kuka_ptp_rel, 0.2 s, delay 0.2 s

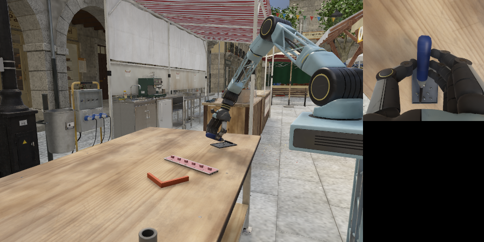R joints 50 52 15 92 18 42 -24, 674 -374 833, 21 34 -92, 86 -51 1, 25, tips 0 -26 175, 30 23 178, 0 22 178, -30 22 178. Torso joints 513. Base. Camera 82 1012 1177, 51 -84 -16, -86 -52 0

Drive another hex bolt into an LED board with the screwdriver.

PTP_REL {A1 0.18, A2 0.09, A3 -0.03, A4 -0.07, A5 -0.04, A6 0.06, A7 -0.17}
GRIP(10.1)
SET_base({forward 0.1, left 0.0, turn_left 0.05})
